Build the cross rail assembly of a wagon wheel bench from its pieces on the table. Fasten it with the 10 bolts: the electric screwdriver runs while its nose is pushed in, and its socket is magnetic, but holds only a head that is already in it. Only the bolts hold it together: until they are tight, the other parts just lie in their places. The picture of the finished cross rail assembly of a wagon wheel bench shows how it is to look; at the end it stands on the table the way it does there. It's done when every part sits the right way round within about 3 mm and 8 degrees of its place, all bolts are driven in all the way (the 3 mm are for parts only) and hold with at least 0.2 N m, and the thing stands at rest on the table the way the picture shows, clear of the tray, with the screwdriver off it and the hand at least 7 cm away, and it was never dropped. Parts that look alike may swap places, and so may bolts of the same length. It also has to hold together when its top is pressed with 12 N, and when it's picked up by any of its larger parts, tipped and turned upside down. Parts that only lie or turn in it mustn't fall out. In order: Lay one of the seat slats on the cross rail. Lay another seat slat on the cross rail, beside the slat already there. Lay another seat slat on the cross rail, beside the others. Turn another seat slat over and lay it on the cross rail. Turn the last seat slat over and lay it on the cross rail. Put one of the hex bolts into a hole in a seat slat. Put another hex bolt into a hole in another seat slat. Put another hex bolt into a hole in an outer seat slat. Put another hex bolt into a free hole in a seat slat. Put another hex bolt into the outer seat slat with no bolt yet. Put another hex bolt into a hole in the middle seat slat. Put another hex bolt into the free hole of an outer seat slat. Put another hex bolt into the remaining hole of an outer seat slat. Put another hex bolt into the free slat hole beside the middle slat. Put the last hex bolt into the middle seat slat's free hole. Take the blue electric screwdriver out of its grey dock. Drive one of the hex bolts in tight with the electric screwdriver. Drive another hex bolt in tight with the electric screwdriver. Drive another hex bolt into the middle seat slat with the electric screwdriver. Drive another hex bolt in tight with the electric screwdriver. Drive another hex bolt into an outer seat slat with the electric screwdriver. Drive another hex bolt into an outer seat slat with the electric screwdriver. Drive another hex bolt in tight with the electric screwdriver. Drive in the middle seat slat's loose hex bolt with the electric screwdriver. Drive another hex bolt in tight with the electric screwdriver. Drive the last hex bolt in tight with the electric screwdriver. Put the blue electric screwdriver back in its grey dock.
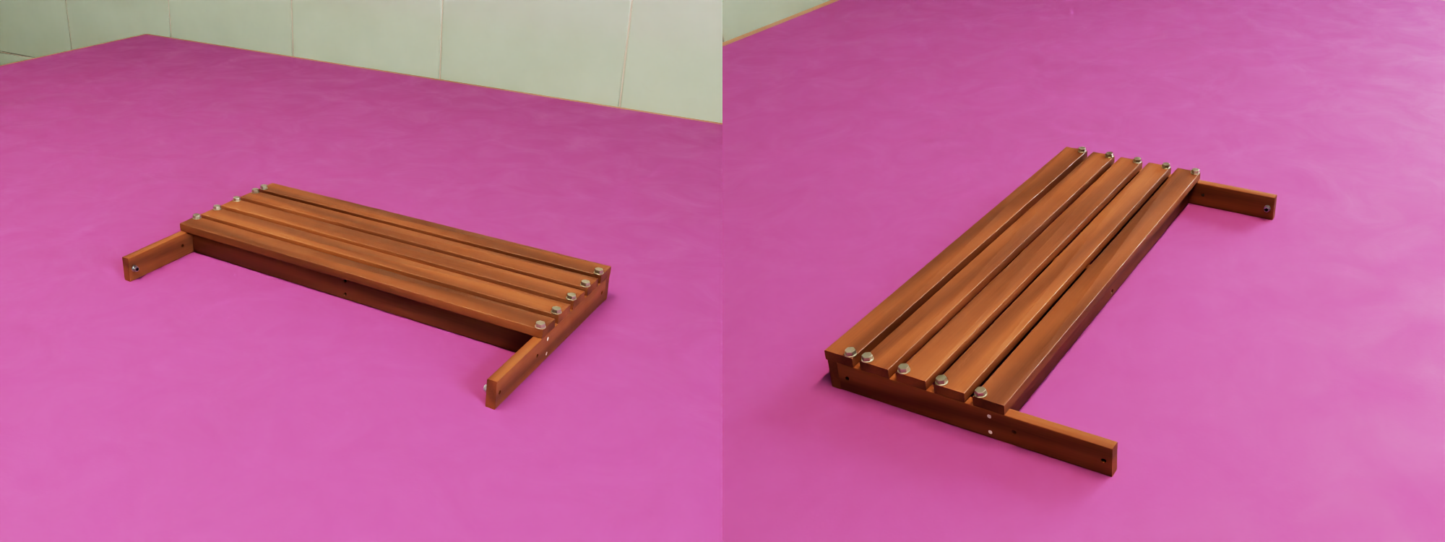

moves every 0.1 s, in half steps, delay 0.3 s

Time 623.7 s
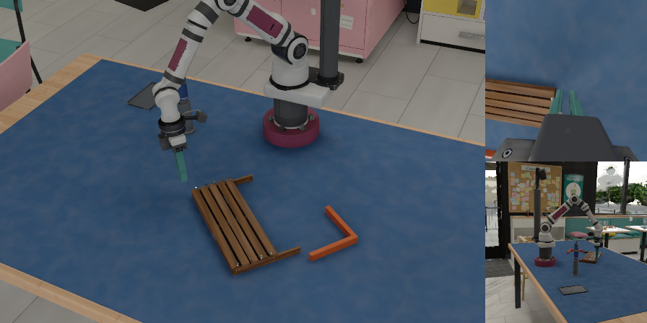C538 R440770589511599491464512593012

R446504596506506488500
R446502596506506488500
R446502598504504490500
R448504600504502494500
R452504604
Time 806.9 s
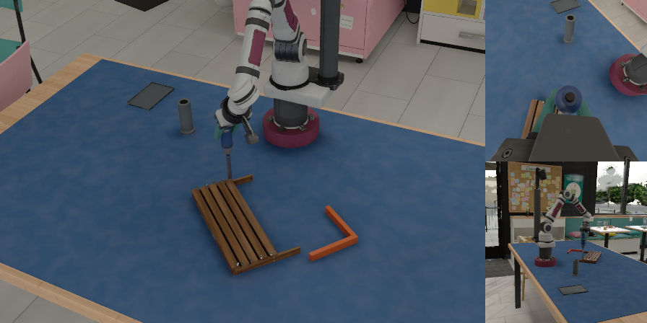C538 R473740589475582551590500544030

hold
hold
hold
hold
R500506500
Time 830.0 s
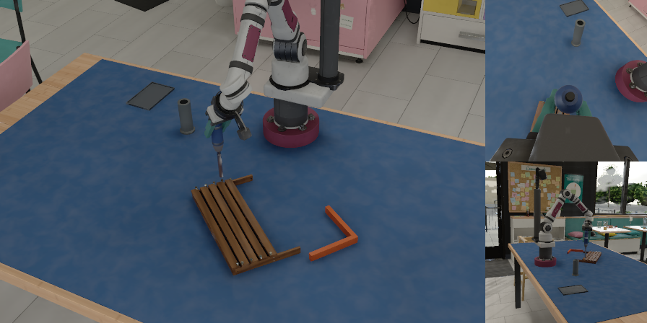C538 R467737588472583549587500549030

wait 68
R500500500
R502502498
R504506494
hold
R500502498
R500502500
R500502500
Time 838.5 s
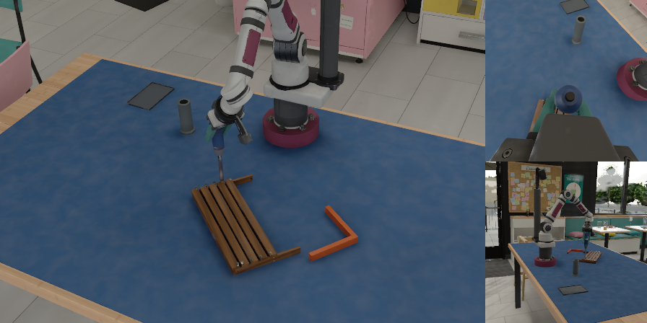C538 R467740587472583549587500549030

hold
hold
hold
hold
hold
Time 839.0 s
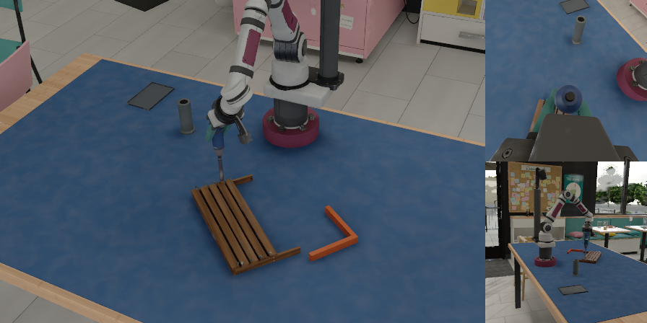C538 R467740587472583549587500549030

hold
hold
hold
hold
hold
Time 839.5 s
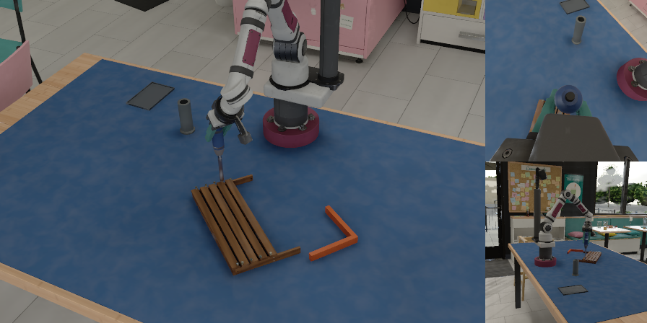C538 R467740587472583549587500549030

hold
hold
hold
hold
hold
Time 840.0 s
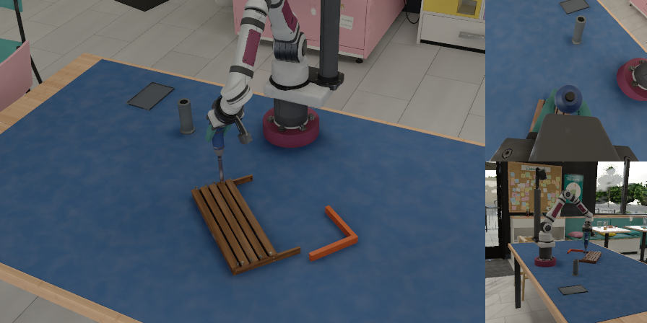C538 R467740587472583549587500549030

hold
hold
hold
hold
hold
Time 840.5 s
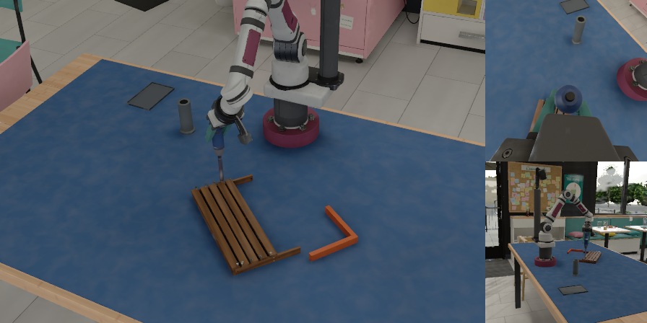C538 R467740587472583549587500549030

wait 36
R500500500
R500504500
R500508500
R500510500
R500506500
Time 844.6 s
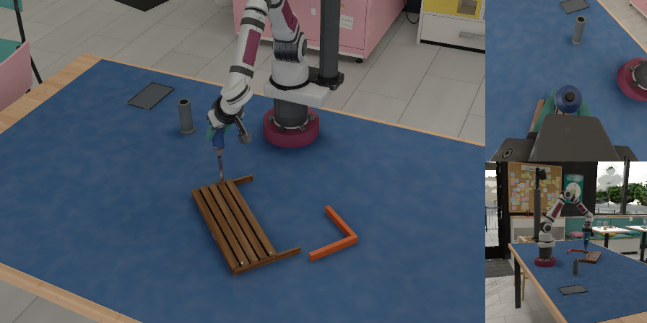C538 R467740587472583549587500549030

hold
R500506500
hold
hold
hold
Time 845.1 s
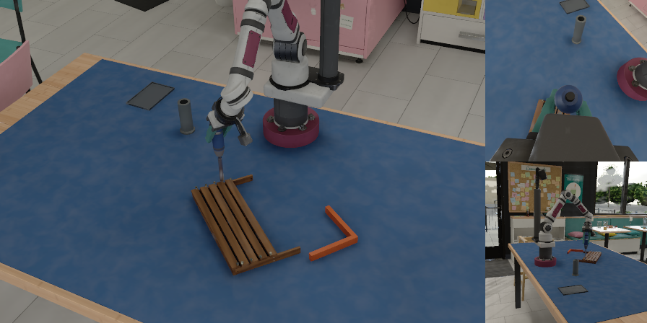C538 R467741587472582549587500549030

R500506500
hold
R500506502
R500506502
hold
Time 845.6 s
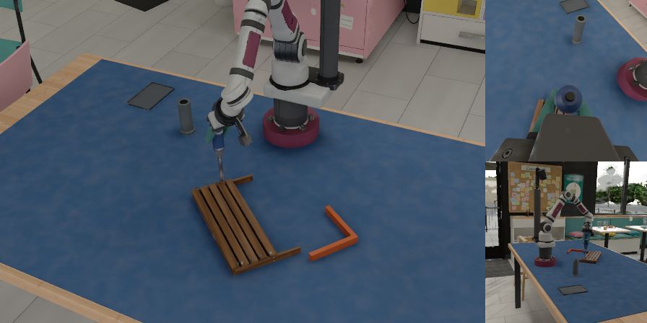C538 R467741587472582549587500549030

R500506500
hold
hold
R500506500
hold
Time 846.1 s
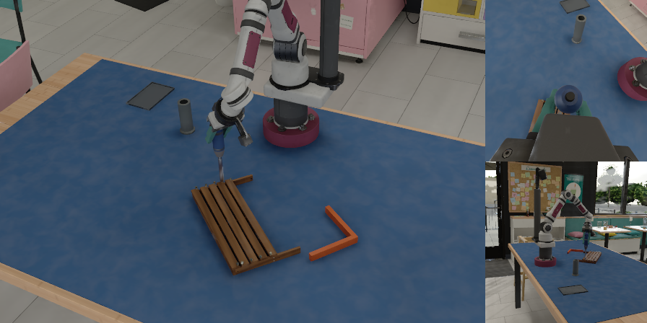C538 R467741587472582549587500549030

hold
R500506502
hold
R500506500
R500506500
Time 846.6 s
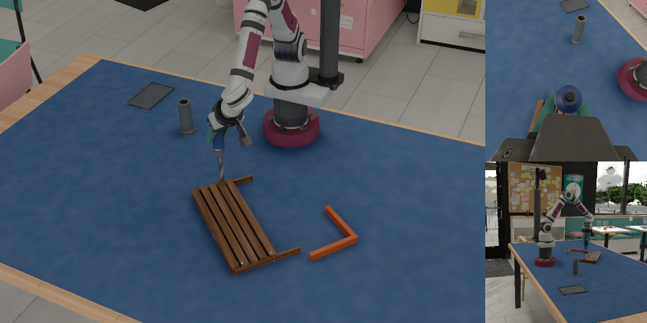C538 R467741587472582549587500549030

hold
hold
R500508502
hold
R500506500
